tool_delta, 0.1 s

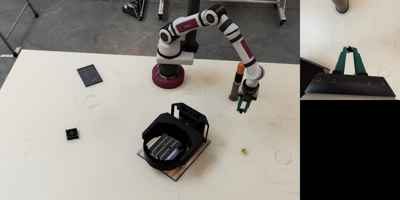R 416 1190 1045, -3 100 6, 96 4 -29, 20. Camera 1267, 0 73 68, 100 0 0

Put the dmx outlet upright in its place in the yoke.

R481458468506503480493
